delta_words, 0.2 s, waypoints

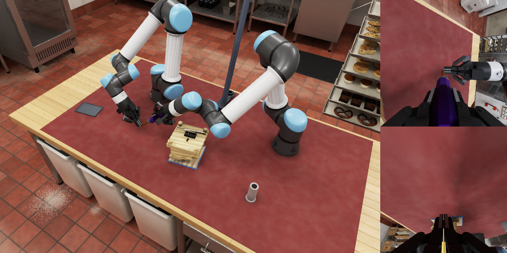R -270 1043 1101, 51 80 -30, 52 -1 85, 1. L -148 933 1028, -62 69 37, -59 -72 36, 30. Camera 1143, 1 70 72, 100 -2 0

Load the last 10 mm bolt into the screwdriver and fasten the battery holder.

R right 2 up 2 near 2 tipaway 0 close 1 L left 1 down 2 away 1 tipaway 0 close 10
